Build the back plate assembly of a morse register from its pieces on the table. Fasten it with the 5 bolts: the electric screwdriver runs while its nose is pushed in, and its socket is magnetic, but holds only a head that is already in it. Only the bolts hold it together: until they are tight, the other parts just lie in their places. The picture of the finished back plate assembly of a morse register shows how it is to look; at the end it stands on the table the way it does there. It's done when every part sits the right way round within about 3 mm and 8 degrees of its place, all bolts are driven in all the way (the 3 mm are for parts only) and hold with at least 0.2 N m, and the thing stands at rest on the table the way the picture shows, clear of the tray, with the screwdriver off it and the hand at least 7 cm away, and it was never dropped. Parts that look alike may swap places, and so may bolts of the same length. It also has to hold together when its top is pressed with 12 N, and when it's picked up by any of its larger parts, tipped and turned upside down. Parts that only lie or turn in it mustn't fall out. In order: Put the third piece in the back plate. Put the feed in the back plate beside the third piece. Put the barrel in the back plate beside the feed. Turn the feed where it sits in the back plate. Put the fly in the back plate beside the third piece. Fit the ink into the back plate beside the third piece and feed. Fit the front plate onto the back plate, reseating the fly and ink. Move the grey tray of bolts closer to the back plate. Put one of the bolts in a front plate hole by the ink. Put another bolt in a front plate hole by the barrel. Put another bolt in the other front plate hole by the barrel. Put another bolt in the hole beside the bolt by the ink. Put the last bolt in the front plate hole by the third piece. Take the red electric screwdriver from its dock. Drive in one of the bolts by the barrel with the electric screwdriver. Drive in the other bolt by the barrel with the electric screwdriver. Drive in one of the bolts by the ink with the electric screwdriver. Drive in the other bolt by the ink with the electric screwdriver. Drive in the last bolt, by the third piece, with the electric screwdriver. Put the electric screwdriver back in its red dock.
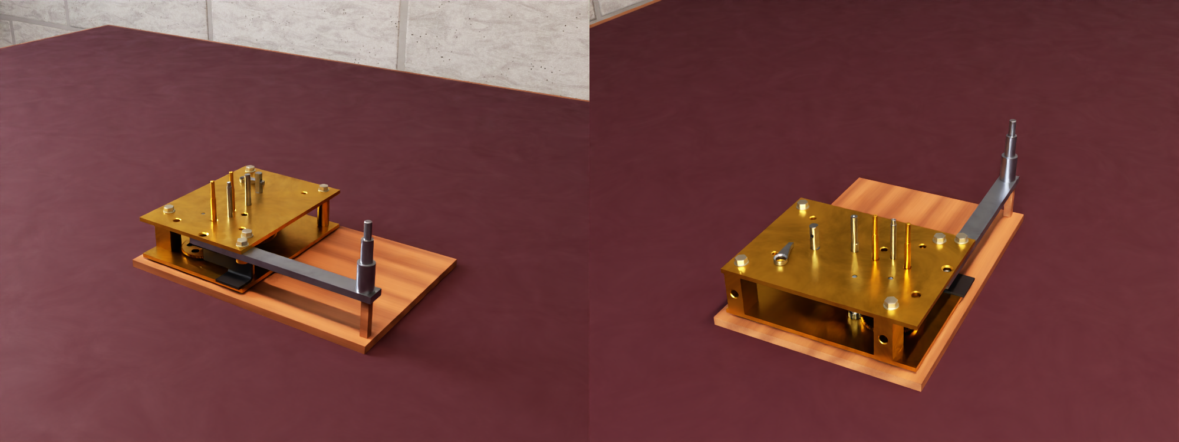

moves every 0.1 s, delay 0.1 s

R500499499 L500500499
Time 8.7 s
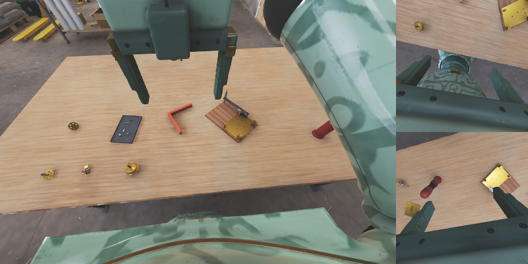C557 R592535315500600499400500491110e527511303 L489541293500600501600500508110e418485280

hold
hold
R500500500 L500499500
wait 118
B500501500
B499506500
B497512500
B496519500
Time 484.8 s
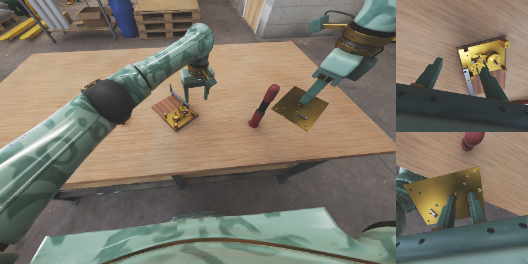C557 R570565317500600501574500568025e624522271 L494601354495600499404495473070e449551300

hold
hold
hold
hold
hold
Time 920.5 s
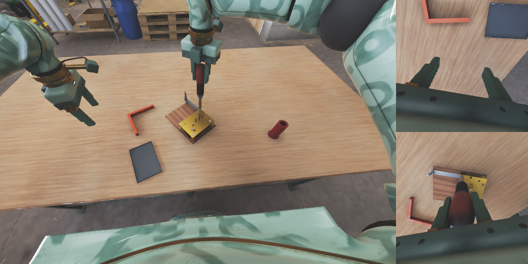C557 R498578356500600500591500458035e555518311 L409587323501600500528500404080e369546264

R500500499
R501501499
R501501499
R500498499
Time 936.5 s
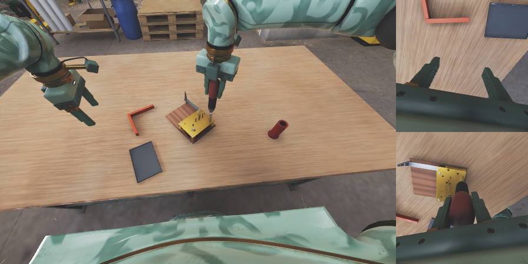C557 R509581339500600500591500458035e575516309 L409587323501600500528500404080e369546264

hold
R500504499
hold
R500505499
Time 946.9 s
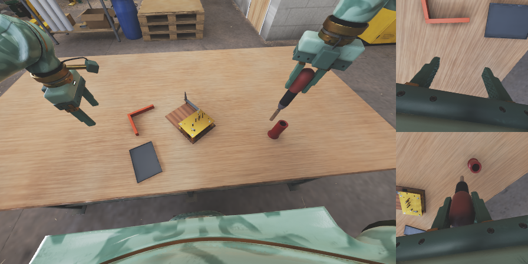C557 R570566329499600500591501458035e620517276 L409587323501600500528500404080e369546264

R524496496
R514497498
hold
hold
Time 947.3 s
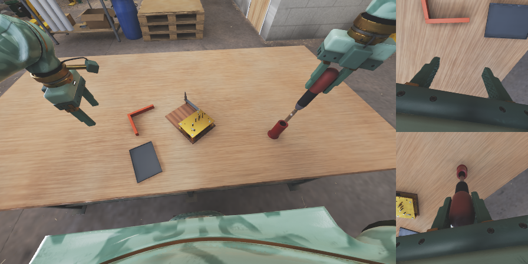C557 R581565328500600500591500458035e624520270 L409587323501600500528500404080e369546264

R500499499
hold
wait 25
R500500500
R499503500
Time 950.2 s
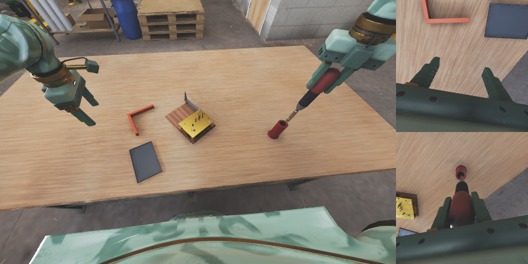C557 R582565328500600500591500458035e625520270 L409587323501600500528500404080e369546264

R499508500
R499513501
R499519501
R499523500
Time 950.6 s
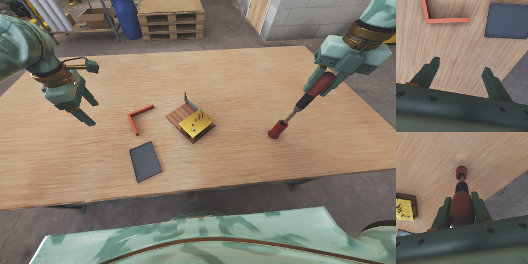C557 R581569328500600500591500458035e625521270 L409587323501600500528500404080e369546264

R500525499
R500526499e501506499
R500526499
R500523499
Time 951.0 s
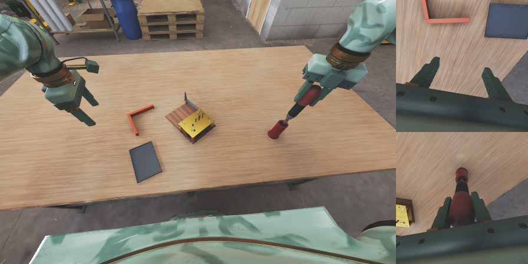C557 R581580328500600500591500458035e625524270 L409587323501600500528500404080e369546264

R500516499
R500509499
R500504499
hold
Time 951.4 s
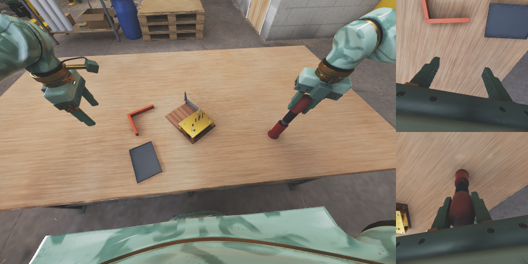C557 R581588328500600500591500458035e625527271 L409587323501600500528500404080e369546264

hold
hold
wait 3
R500500500
R500502500
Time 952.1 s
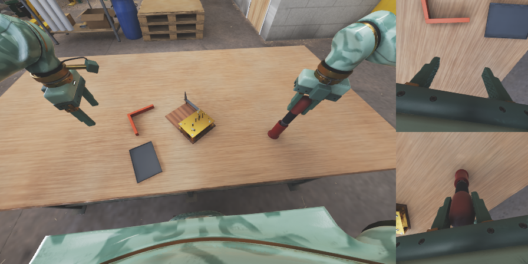C557 R581589328500600500591500458035e625527271 L409587323501600500528500404080e369546264

R500503500
R500503499501500500500
R500503499
R500502499
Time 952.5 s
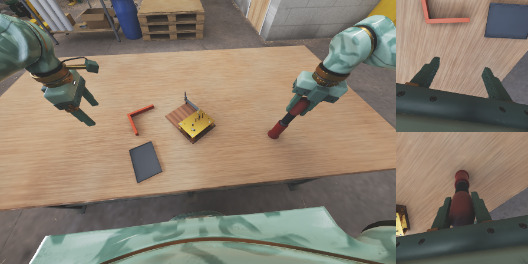C557 R581590328500600501591501458035e625527271 L409587323501600500528500404080e369546264

R500499500
hold
hold
R500499499
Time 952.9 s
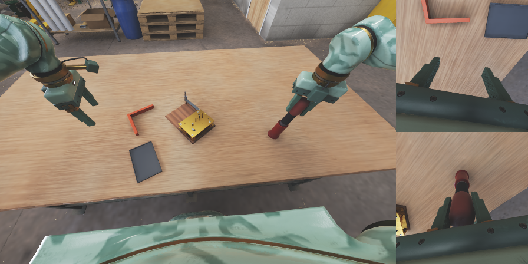C557 R581590328500600500591500458035e625528271 L409587323501600500528500404080e369546264

hold
hold
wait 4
R500500499500500500535
hold
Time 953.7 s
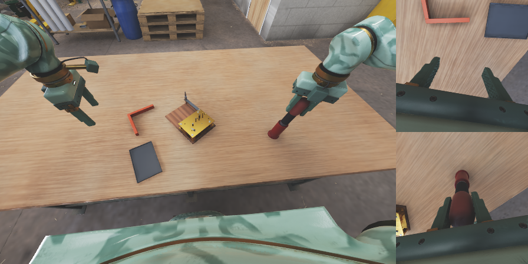C557 R581590328500600501591501458035e626528271 L409587323501600500528500404080e369546264

hold
R500499500
hold
R500496500
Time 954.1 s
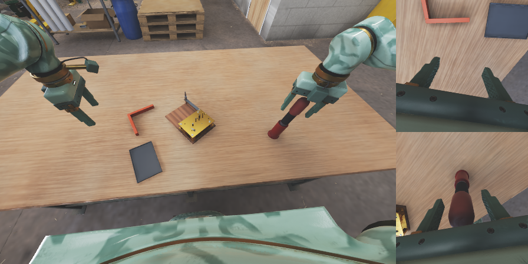C557 R581590328500600501591501458070e626528271 L409587323501600500528500404080e369546264

R500492499
R500485499
R500479499
R500472500
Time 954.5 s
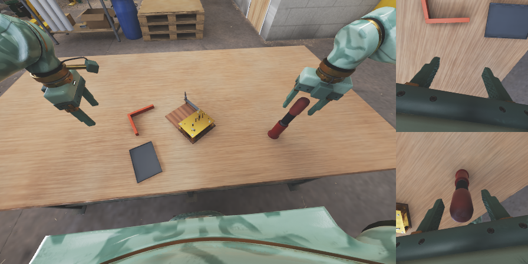C557 R581586328500600501591501458070e626527270 L409587323501600500528500404080e369546264

R500468500
R500469500
R500474500
R500481500
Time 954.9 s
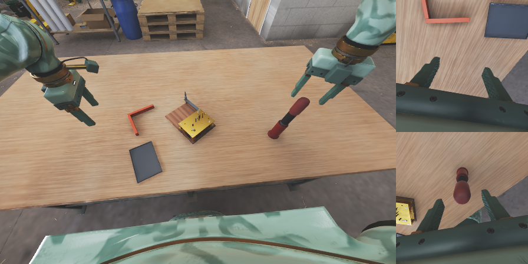C557 R581573328500600501591501458070e625523270 L409587323501600500528500404080e369546264

R500487499
hold
hold
R500499500
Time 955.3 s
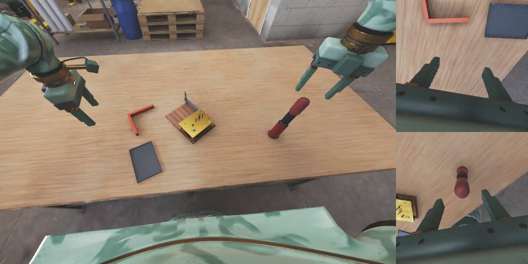C557 R581569328500600501591501458070e625521270 L409587323501600500528500404080e369546264

hold
hold
hold
hold
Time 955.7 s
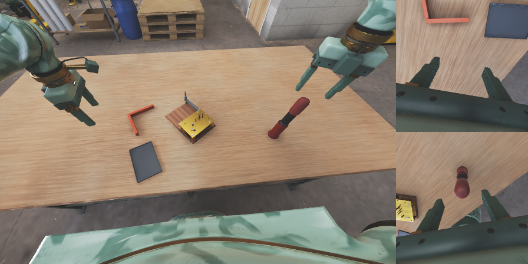C557 R581569328500600501591501458070e625521270 L409587323501600500528500404080e369546264

hold
hold
hold
hold
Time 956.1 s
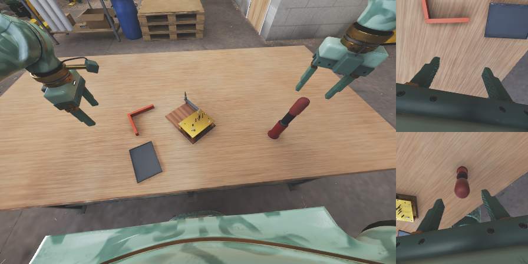C557 R581569328500600501591501458070e625521270 L409587323501600500528500404080e369546264

done
